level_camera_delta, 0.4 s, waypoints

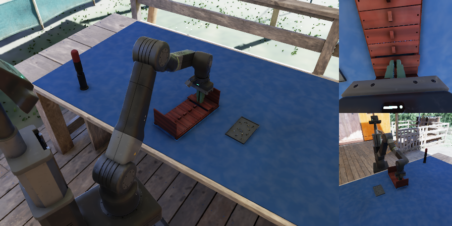R 138 917 1077, 0 100 0, -71 0 70, 7. Base. Camera 958, -1 68 73, 100 2 0

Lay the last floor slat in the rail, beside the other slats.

R501503499500500500493 B500500500
